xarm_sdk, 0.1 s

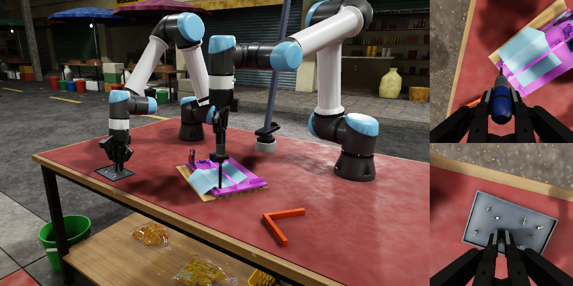R 599 -351 30, 17 4 -99, 24 -97 0, 10. L 529 96 216, 0 -1 -100, -93 -37 0, 29. Camera 1262 600 482, -77 -55 -31, -58 81 0
right.set_servo_cartesian([598.9, -351.1, 29.7, 179.9, -9.9, 13.7])
right.set_gripper_position(100)
left.set_servo_cartesian([528.7, 95.9, 215.7, 179.8, -0.3, -68.4])
left.set_gripper_position(292)

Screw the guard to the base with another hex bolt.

right.set_servo_cartesian([598.9, -351.1, 28.7, 179.9, -9.9, 13.7])
right.set_gripper_position(50)
left.set_servo_cartesian([528.7, 95.9, 216.5, 179.8, -0.3, -68.4])
left.set_gripper_position(0)
